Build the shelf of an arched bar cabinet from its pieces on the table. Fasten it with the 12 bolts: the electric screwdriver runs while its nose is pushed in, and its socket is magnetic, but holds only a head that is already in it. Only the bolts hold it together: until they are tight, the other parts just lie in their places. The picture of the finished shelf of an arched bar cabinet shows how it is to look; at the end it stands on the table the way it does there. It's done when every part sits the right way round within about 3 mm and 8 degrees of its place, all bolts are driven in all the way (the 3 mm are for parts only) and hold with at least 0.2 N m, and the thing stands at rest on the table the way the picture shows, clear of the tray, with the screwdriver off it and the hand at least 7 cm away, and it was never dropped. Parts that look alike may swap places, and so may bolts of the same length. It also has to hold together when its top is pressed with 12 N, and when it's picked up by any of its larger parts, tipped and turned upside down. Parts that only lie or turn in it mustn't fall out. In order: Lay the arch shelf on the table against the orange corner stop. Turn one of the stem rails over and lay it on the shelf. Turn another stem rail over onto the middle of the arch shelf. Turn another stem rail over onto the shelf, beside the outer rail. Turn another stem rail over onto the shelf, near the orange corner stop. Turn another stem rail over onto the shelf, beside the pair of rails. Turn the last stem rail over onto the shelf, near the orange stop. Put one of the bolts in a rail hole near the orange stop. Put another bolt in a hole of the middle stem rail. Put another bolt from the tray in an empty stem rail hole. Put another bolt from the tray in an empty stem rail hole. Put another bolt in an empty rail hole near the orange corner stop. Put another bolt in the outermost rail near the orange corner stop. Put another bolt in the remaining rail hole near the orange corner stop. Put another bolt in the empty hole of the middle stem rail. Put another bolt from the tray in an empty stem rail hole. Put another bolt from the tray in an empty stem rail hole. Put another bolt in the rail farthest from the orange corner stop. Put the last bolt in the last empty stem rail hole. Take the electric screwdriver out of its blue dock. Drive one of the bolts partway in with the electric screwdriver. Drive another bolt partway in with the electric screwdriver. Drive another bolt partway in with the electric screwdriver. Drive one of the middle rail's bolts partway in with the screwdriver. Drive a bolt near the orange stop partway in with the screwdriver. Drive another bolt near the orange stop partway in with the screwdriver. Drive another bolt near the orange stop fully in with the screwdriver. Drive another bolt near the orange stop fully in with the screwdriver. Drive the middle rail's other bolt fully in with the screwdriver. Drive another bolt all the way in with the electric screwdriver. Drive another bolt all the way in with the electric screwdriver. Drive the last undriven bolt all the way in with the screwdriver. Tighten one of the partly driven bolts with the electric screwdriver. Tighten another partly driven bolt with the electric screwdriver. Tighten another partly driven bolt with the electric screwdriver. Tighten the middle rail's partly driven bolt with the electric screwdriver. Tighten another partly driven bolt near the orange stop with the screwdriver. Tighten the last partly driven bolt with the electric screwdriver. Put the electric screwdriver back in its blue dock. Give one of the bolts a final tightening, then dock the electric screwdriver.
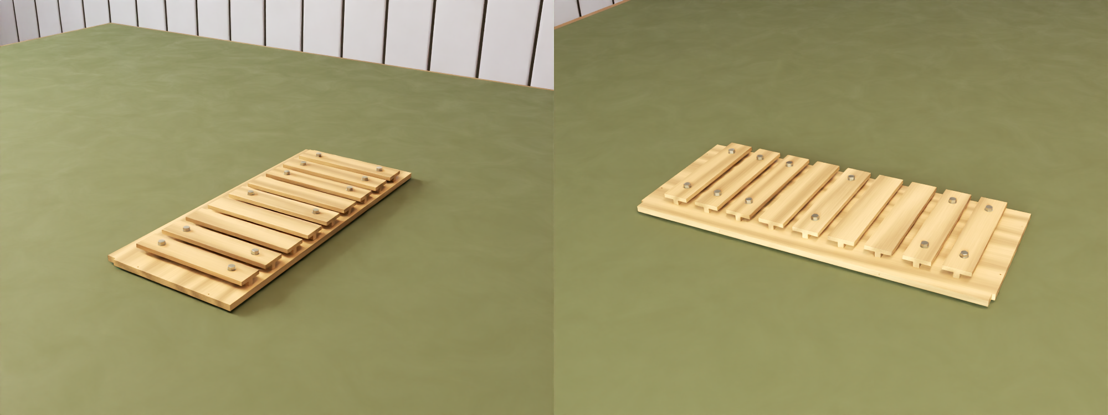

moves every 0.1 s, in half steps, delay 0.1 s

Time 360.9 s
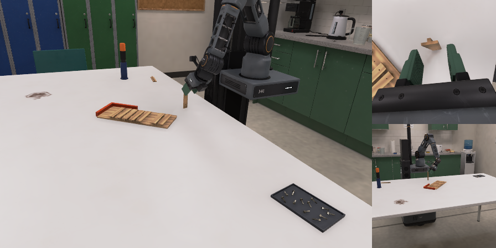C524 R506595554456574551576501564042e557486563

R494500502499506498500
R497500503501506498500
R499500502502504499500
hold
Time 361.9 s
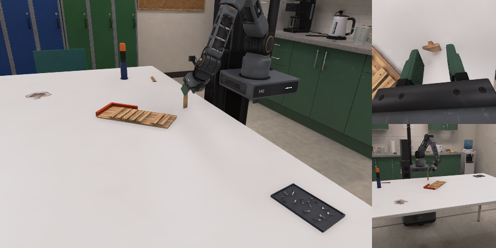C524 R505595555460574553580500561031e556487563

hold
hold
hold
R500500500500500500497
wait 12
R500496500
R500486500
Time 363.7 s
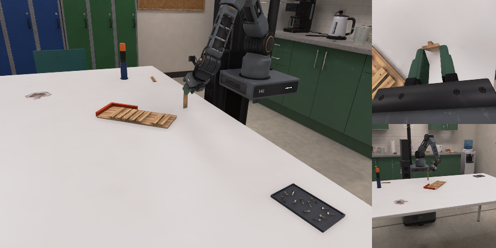C524 R505595555460574553580500561022e556487563

R500478500
R500476500
R499478498498500499500
R494482495494504495500
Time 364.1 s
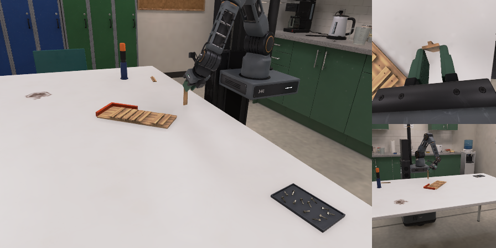C524 R505590554460575553580500561022e558484565

R488484489487510491500
R480482481477516486500
R473478473469522480500
R464480465459528477500
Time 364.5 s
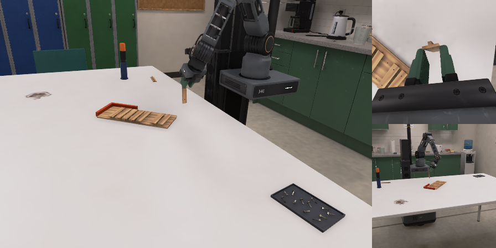C524 R501586550474586543586500551022e557482570

R460488460453532475500
R459500460449532478500
R457510461448532480500
R455516464447534485500
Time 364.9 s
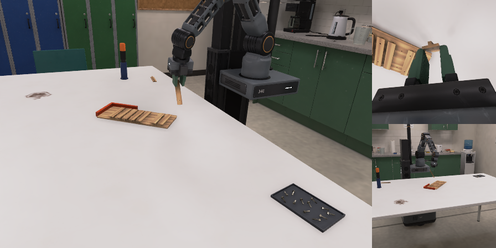C524 R492585542497599512596500529022e549484574

R453520464444534488500
R456526465443532492500
R456528465444532496500
R459532469447532497500
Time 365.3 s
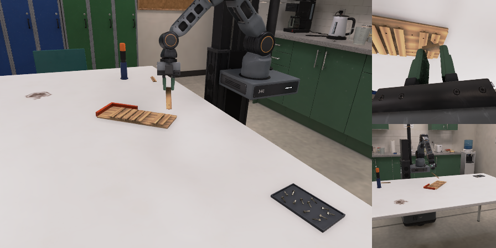C524 R482590534501596471600500505022e541489578

R460534472450530501500
R465534475453528504500
R470534478458526505500
R474532483462522505500
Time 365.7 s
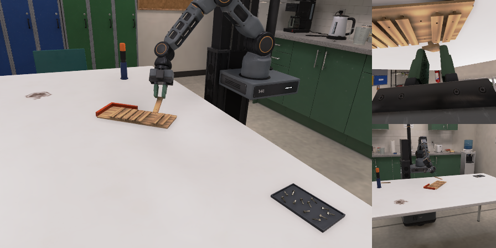C524 R473597528490580441599500483022e533496579

R479532486469518507500
R484532490477514507500
R491532492485510505500
R497526497
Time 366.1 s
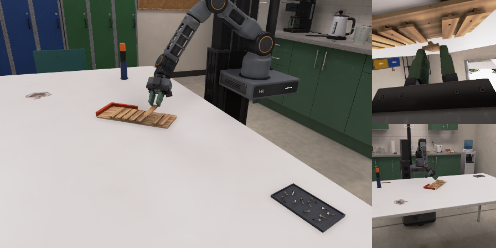C524 R469603525480567429596500473022e528503579

R500518500
hold
hold
R502500499
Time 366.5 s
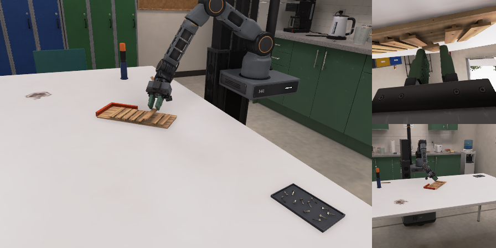C524 R469606525479567428596500472022e527504579

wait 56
R500502500
R500508500501500498500
R500512500503500497500
R502512499
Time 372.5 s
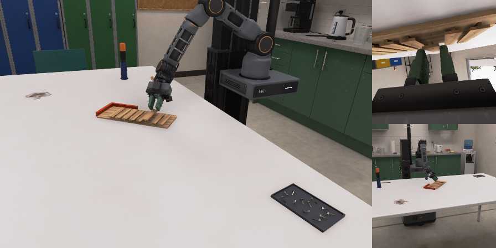C524 R469607525480568429596499472022e527505578

R502510499502500499500
R500508500
hold
R500502500
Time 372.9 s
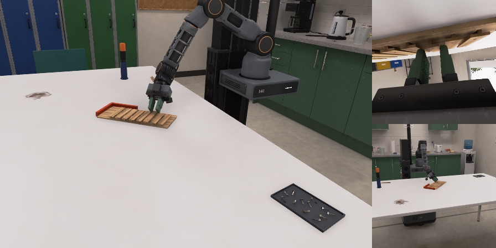C524 R469609525480568430596499472022e526506578

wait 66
R499500498500500500505
hold
hold
hold
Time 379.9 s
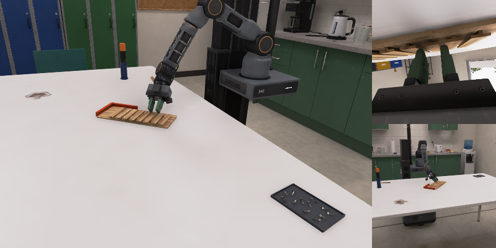C524 R469609525480568430596499472027e526506578

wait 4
R500496500
R500490500
R502486501
R502486501
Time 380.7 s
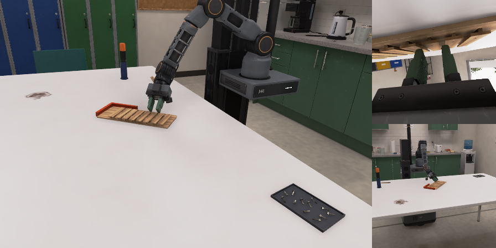C524 R469608525480568430596499472027e527505578

R500486500
hold
hold
hold
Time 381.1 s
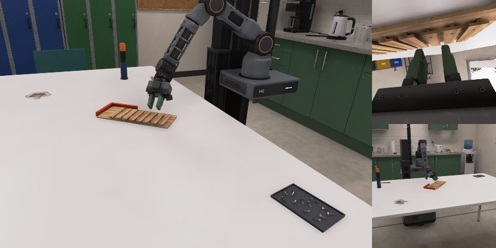C524 R469605525480568430596499472027e528504578

hold
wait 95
R499500502502500499500
R497498509504498501500
R492494523511492503509
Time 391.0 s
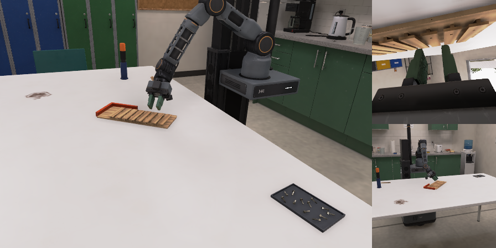C524 R469605526481569431596500473027e528504579

R486490544521484506500
R479488561530478508500
R474488577536474510500
R471492589543468512500
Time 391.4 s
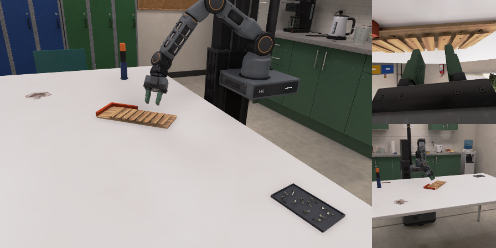C524 R465603539486581444599509489036e528501583

R467494596548466513500
R464496599550464512500
R464498599550464512500
R465500599550464514500
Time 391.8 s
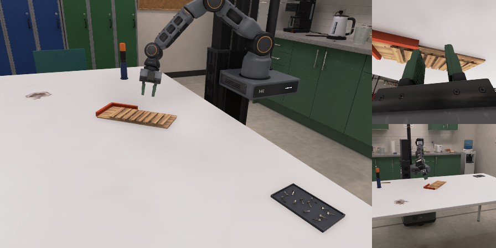C524 R458602560489596473596517520036e527501588

R467500596550464514500
R466500594550464514500
R466500592550464514500
R469500589550464512500
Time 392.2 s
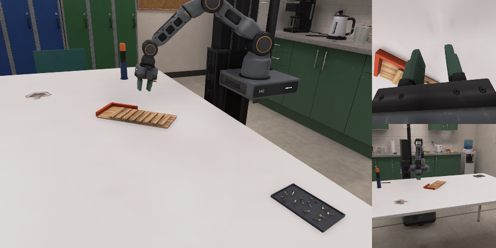C524 R450602581481598505585513551036e526502590

R472500580545468511500
R476500566539472511500
R484500545527480506500
R492502528516488504500
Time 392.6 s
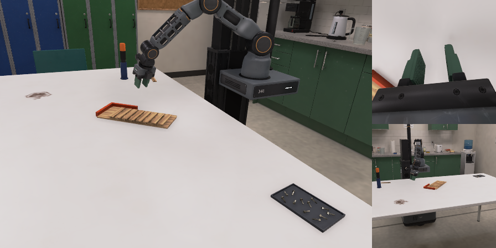C524 R445602595471592527572502570036e525503592

hold
R499500502502498501500
R500500500
hold
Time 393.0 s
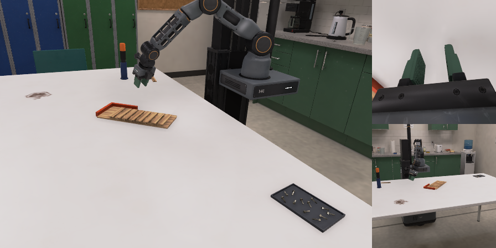C524 R444603597470591529570501572036e525503592

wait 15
B500500498
R500500506500502500500 B500500490
R498500521500506500500 B500500477
R496500543500510500500 B500500461
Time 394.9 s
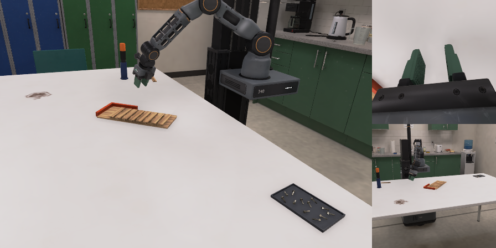C524 R444603600471591530572501569036e524503595

R496500556500512500500 B500500448
R499500557500510500500 B500500439
R503498549500510500500 B500500433
R505498538500508500500 B500500428
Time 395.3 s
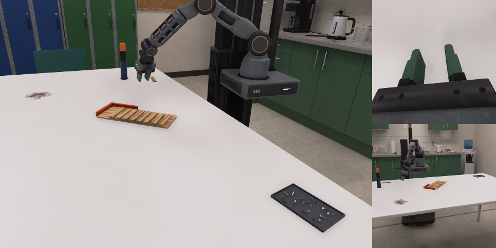C524 R444603634479591536586500550036e521504611

R506500525500506500500 B500500427
R504500513 B500500429
R500500500 B500500435
R495498489500496500500 B500500443
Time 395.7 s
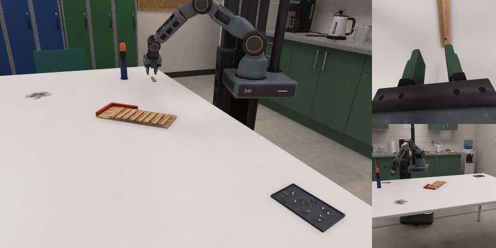C524 R454603668489591540596500527036e522504626

R489500476500494500500 B500500453
R485500465502492499500 B500500466
R480500456502490499500 B500500481
R475498447500488500500
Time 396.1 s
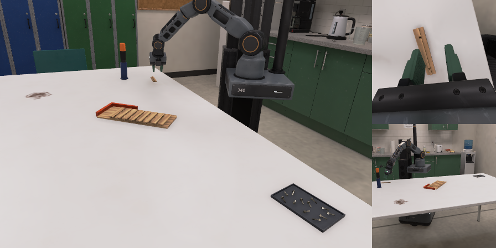C524 R458603679492591541598500519036e522504629

R476500449500490500500
R482500462500492500500
R492500480
R496500493498498501500
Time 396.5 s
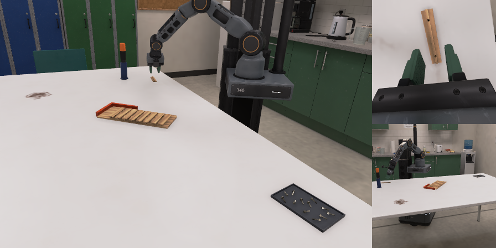C524 R454603670489591541597500525036e521503625

R499500498
hold
hold
R500500500
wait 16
R500504500
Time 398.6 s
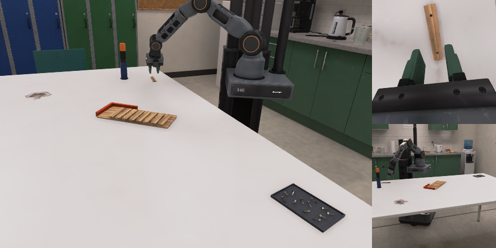C524 R454603669489591540597500526036e521503625

R499520498
R499534496500498500500
R499524496
R499508498
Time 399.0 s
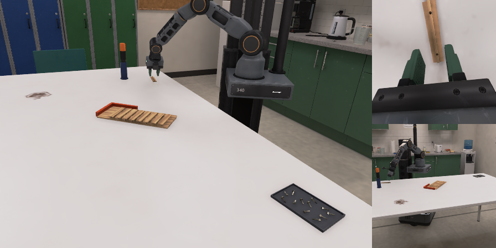C524 R454608669489591540596500527036e519506625

hold
R500500500
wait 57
R500502500
R501508502
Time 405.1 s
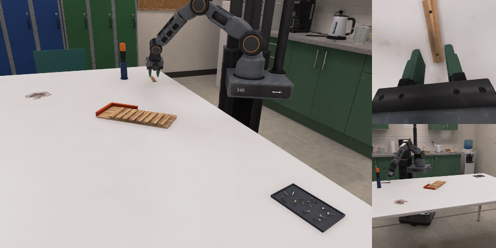C524 R454608669489591540596500527036e519506625

R502516501
R502522501
R502524501
R502522501
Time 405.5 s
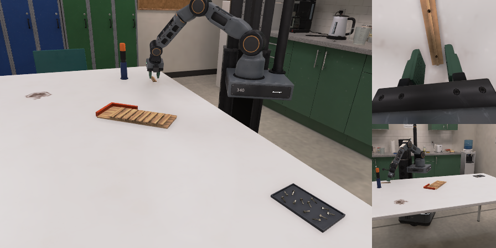C524 R454611669489591540596500527036e518509626

R502516501
R502510499
hold
hold
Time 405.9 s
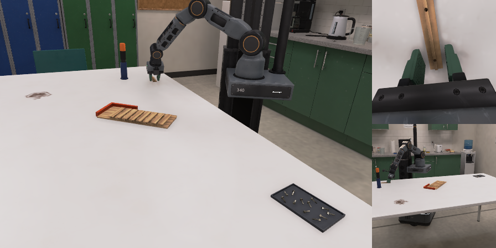C524 R455615669489591540596500527036e517510626

R500500500502500499484
hold
hold
hold
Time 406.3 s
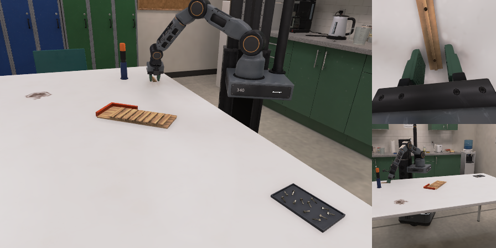C524 R454615669489591541596500527028e517510626

hold
hold
hold
R500500500500500500497
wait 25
R500498500
R500490500
R500480500
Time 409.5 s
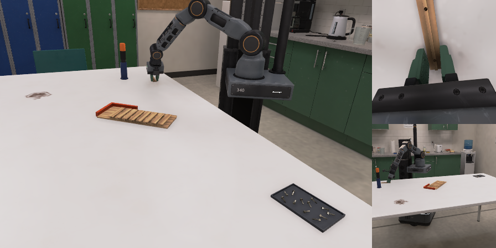C524 R454614669489591541596500527022e517510626

R500476500
R499474498
R498480492496502499500
R497486482489502497500
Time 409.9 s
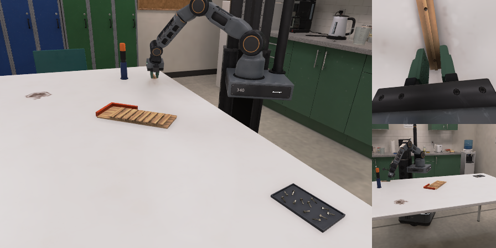C524 R454609668489591540596500526022e519507625

R493480463477506494500
R488468441466508492500
R483462424455510491500
R478458415446512489500
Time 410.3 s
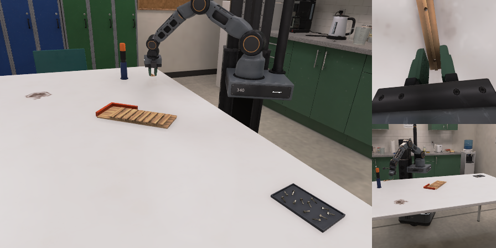C524 R452603657496598518598501521022e519505624

R477458413442512489500
R479462417441512491500
R480468420441512493500
R479472425439512494500
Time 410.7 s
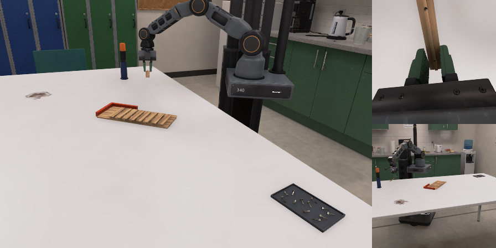C524 R447594638502597475599501512022e518508624

R480476429439512494500
R483478432440514495500
R486482433441514497500
R487488437441514499500
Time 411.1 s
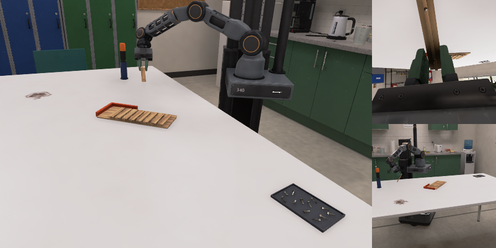C524 R443589623501577436600501502022e515515627

R489494443444512501500
R492498448446512502500
R494508460458510500500
R496518474471506501500
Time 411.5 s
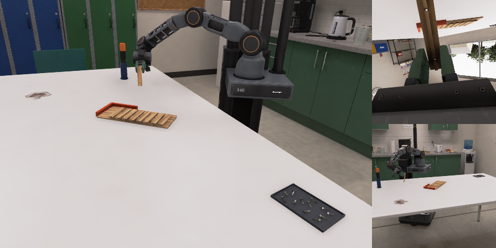C524 R441589612494548413600501494022e513522628

R500522485484502501500
R501522496494502500500
R502514499
hold
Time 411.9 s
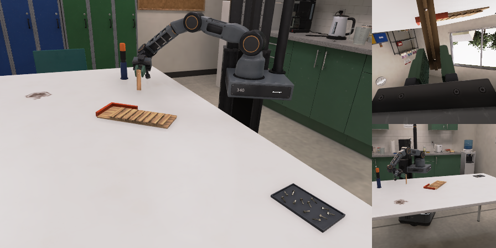C524 R441593610493542409600500492022e512527629

R500500500
hold
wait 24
R499502498
R499506498502500501500
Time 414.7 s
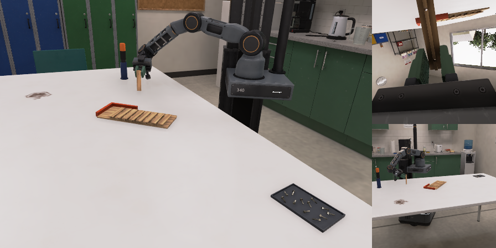C524 R441593610493542409600500492022e512527629

R501508498504500501500
R501508498
R499506498
R500506500
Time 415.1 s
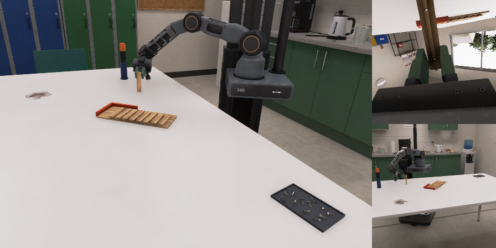C524 R441595610493544410600501492022e511527629

hold
R500502500
R498504501
R500504500
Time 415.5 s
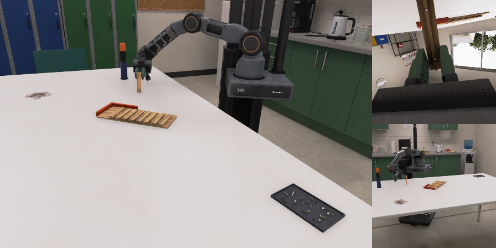C524 R441595610493543410600501492022e511528629

R500500500
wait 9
R502500499500500500520
hold
R500500500
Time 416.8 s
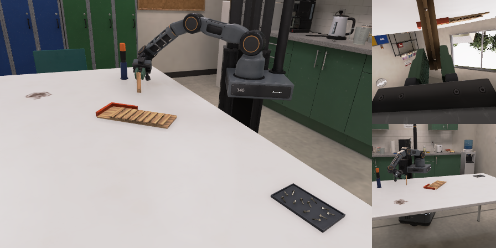C524 R441595610493543410600501492022e511528629

hold
hold
hold
hold
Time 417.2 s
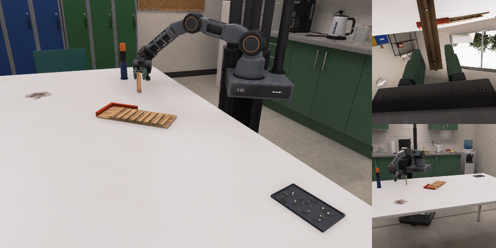C524 R441596610493543410600501492042e511528629

hold
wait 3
R500498500506500500500
R500496500516500499500
R500492500530500497500
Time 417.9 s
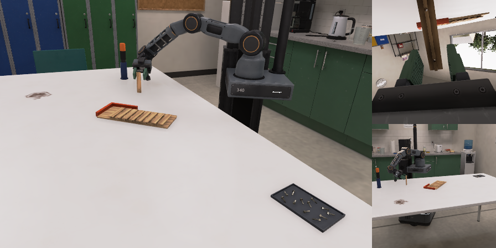C524 R441595610493547412600501492042e512525628

R501490498542500495500
R499488496553500494500
R499490496559500494500
R499490496561500496500
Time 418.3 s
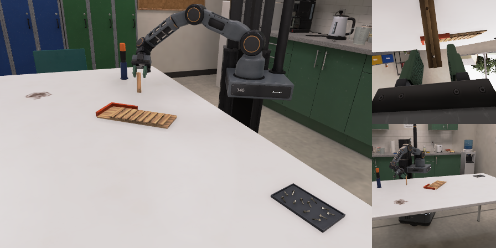C524 R441593609495573432600500492042e514512621

R500490494561500496500
R499492490561500496500
R499496490561500496500
R499498490561500494500
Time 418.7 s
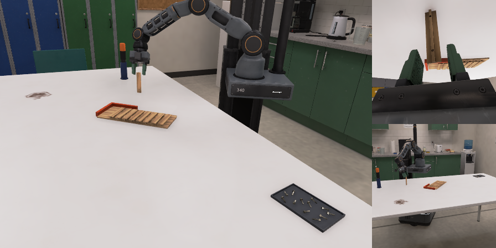C524 R441592608497596472600501492042e517503609

R501502489561500494500
R498504488561500496500
R499506490561500496500
R500510492561500494500
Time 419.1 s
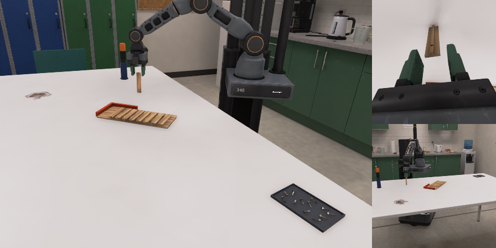C524 R441592606501599517600501492042e515504598

R502512493561500494500
R500512494555500496500
R501510496547500496500
R502508499534500496500
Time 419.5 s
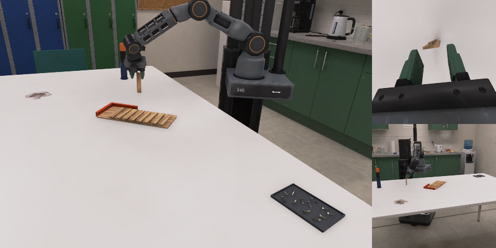C524 R440594604504583556600501492042e512513588

R502506499520500498500
R500504500510502499500
hold
R502500499500500500500
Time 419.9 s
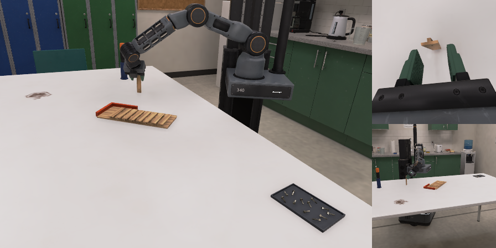C524 R440595604505574567600500492042e511517586

hold
hold
hold
hold
